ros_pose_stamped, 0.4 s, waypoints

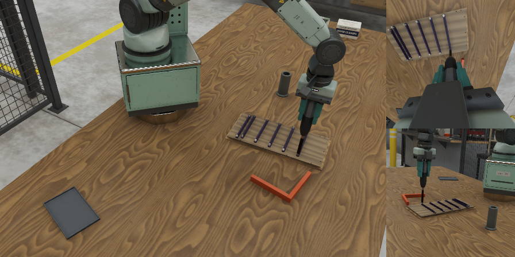R 364 378 172, 1 -1 -100, 66 76 0, 30. Camera 1068 -148 809, -74 19 -65, 24 97 1
pose: {position: {x: 0.3644, y: 0.3776, z: 0.1718}, orientation: {x: 0.350, y: 0.937, z: -0.001, w: 0.004}}
gripper: {position: 0.0299}

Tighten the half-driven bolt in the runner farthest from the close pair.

pose: {position: {x: 0.3639, y: 0.3773, z: 0.1631}, orientation: {x: 0.350, y: 0.937, z: -0.001, w: 0.004}}
gripper: {position: 0.0000}
